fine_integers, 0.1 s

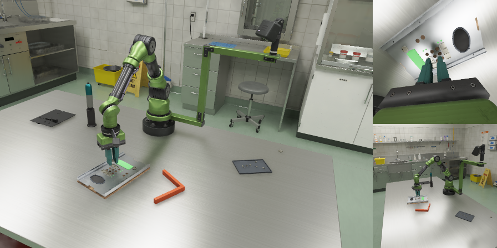R 425 15 57, -1 0 -100, 85 -52 -1, 16. Camera 1200 601 703, -84 -31 -44, -38 92 7
42456,1463,5691,-27398,-15296,100,1565

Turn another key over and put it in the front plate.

41558,3542,4883,-25279,-18612,78,1267
